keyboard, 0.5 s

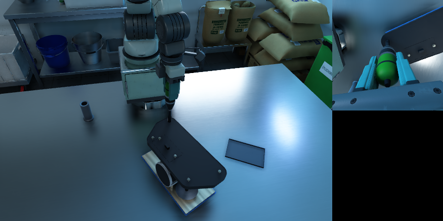R 22 481 588, 0 100 1, 38 1 -93, 35. Camera 1517, 1 69 72, 100 -2 0

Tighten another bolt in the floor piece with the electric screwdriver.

> d21 r35 s29 q1 x10
